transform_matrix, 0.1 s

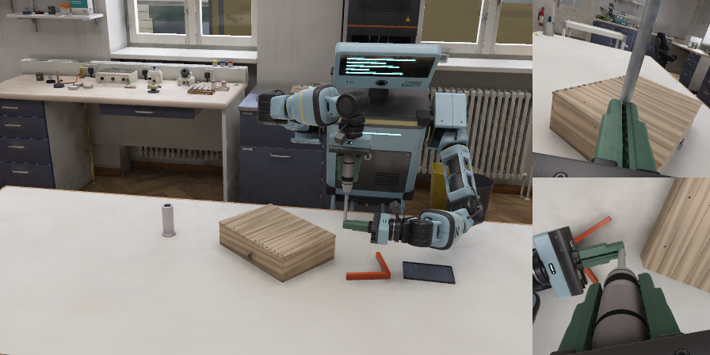R 557 -81 1069, 3 0 -100, -9 -100 0, 32. L 558 -74 919, -9 -100 0, -100 9 1, 2. Base. Camera 2054 -68 1643, -92 -15 -37, -17 99 1
right matrix: 0.995 -0.090 0.030 0.557 -0.090 -0.996 -0.002 -0.081 0.030 -0.001 -1.000 1.069; gripper: 0.032
left matrix: 0.008 -0.996 -0.085 0.558 -0.001 0.085 -0.996 -0.074 1.000 0.008 -0.001 0.919; gripper: 0.002
base: 0.000 0.000 0.000

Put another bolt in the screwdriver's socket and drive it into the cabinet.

right matrix: 0.996 -0.090 0.028 0.556 -0.090 -0.996 -0.001 -0.081 0.028 -0.001 -1.000 1.069; gripper: 0.000
left matrix: 0.008 -0.996 -0.086 0.558 0.004 0.086 -0.996 -0.074 1.000 0.008 0.005 0.920; gripper: 0.000
